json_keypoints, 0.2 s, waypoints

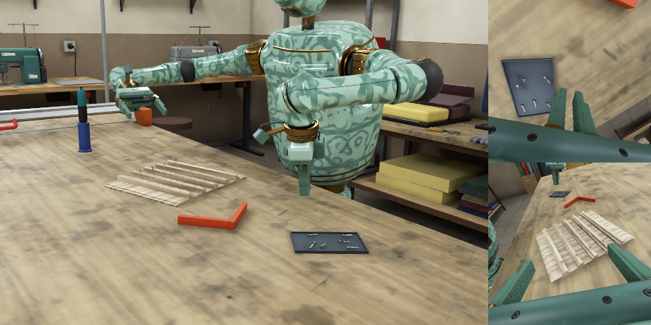R 533 -277 166, 0 92 -40, 100 0 0, 110. L 493 418 104, -23 -11 -97, -71 -67 24, 11. Base. Camera 1206 1175 439, -57 -78 -26, -81 58 2
{"right": {"points": [533.4, -387.5, 213.4, 468.5, -277.4, 165.8, 598.4, -277.4, 165.7]}, "left": {"points": [520.7, 430.3, 219.9, 482.3, 407.2, 107.5, 504.5, 428.1, 100.0]}, "base": [0.0, 0.0, 0.000]}

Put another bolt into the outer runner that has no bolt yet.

{"right": {"points": [533.6, -387.5, 213.4, 468.5, -277.4, 165.7, 598.5, -277.4, 165.6]}, "left": {"points": [514.0, 463.6, 214.2, 470.4, 454.4, 101.7, 490.4, 478.2, 96.4]}, "base": [0.0, -0.1, 0.000]}
